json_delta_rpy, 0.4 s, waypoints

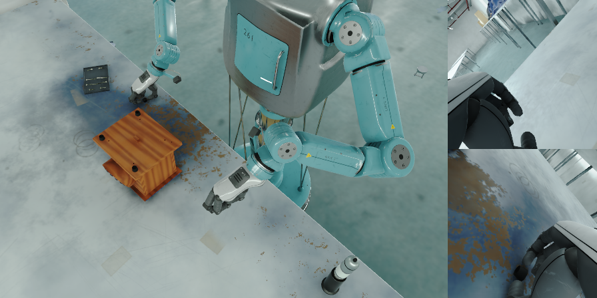R 350 -352 -1, 2 -11 -99, 97 -25 5, 15, tips 17 26 106, 17 68 108, 6 44 74. L 513 271 237, 16 -3 -99, -97 17 -16, 15, tips 17 -26 106, 18 -68 108, 6 -44 74. Base. Camera 802 579 1042, -40 -44 -80, -74 67 1

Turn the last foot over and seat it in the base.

{"right": {"position": {"x": -0.2, "y": -3.7, "z": 2.5}, "rotation": {"roll": -27.6, "pitch": 6.4, "yaw": -2.7}, "thumb": {"thumb_x": -0.1, "thumb_y": -0.2, "thumb_z": 0.0}, "index": {"index_x": 0.0, "index_y": 0.1, "index_z": 0.0}, "middle": {"middle_x": 0.0, "middle_y": 0.0, "middle_z": -0.1}}, "left": {"position": {"x": 0.1, "y": 0.1, "z": -0.1}, "grip": 0.17, "thumb": {"thumb_x": 0.1, "thumb_y": -0.1, "thumb_z": 0.0}, "index": {"index_x": 0.0, "index_y": 0.7, "index_z": -0.1}}}
